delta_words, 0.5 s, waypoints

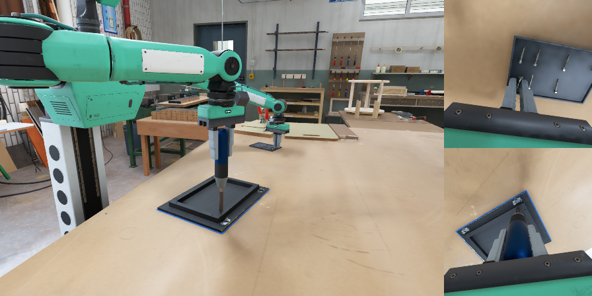R -1 195 639, 0 100 0, -78 0 -63, 34. L 295 376 1364, 0 100 0, -74 0 67, 8. Base. Camera 391, 0 28 96, 100 0 0

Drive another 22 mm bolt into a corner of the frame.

R down 9 tipaway 0 close 34 L down 2 open 1 B500500500
